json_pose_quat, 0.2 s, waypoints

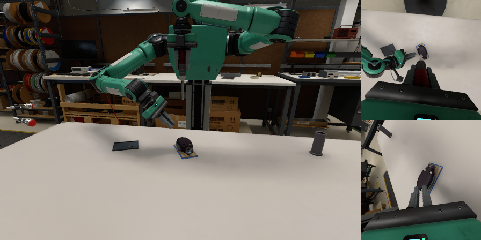R 528 -69 880, -11 68 -73, 82 -35 -45, 10. L 498 -25 1122, 0 0 -100, 11 99 0, 30. Base. Camera 1291 103 1170, -93 -16 -33, -17 99 0
{"right": {"position": [0.528, -0.069, 0.880], "rotation": [0.348, -0.813, -0.451, -0.122], "gripper": 0.010}, "left": {"position": [0.498, -0.025, 1.122], "rotation": [0.000, 0.053, 0.999, 0.002], "gripper": 0.030}, "base": [0.000, 0.000, 0.000]}

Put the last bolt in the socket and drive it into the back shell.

{"right": {"position": [0.531, -0.112, 0.878], "rotation": [0.280, -0.935, -0.217, -0.016]}, "left": {"position": [0.493, -0.026, 1.124], "rotation": [0.001, 0.051, 0.999, 0.000], "gripper": 0.000}, "base": [0.000, 0.000, 0.001]}
